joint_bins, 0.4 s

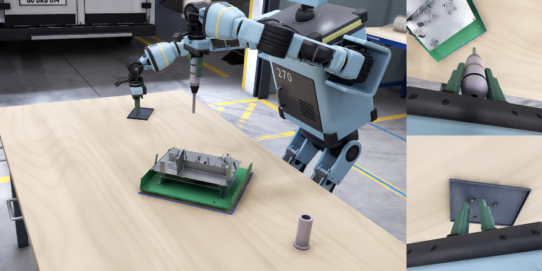R joints 96 52 -101 43 -79 71 3, 531 -571 789, -7 1 -100, -22 -97 0, 19. L joints 128 -1 -89 68 106 -97 71, 498 -60 1108, -2 0 -100, 1 -100 0, 36. Torso joints 445. Base. Camera 1226 1378 1546, -44 -81 -39, -89 45 6

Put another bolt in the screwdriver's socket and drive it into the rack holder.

129 131 127 134 127 131 128 20 128 128 128 128 128 128 128 0 128 128 128 128
